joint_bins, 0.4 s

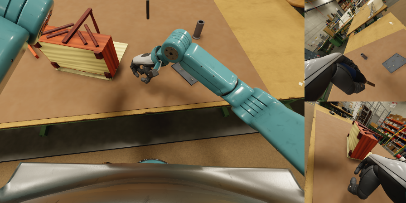R joints 57 12 -55 95 49 -72 17, 490 57 836, -17 15 -97, 67 74 0, 5, tips 18 32 107, 18 61 108, 7 43 74. L joints 100 2 -47 47 63 -83 -11, 668 21 1088, 1 2 -100, -68 74 1, 26, tips 15 -18 124, 23 -59 125, 7 -59 126. Torso joints 242. Base. Camera 159 1 1276, 46 1 -89, 2 -100 0

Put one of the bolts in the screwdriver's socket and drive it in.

118 141 140 137 95 124 173 14 128 128 128 128 128 128 128 128 128 122 131 135 139 141 123 107 29 128 128 128 128 128 128 128 128 128 128 128 128 128
